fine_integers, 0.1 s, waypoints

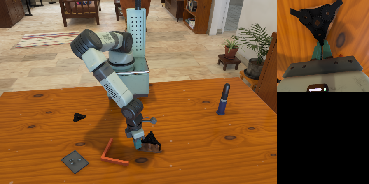R 465 19 37, -3 8 -100, 96 29 -1, 10. Camera 1198 -45 817, -83 8 -55, 10 99 -1
46477,1852,3695,-18310,-24577,-751,985

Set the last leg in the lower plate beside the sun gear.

46387,1761,3746,-18625,-24592,-441,0
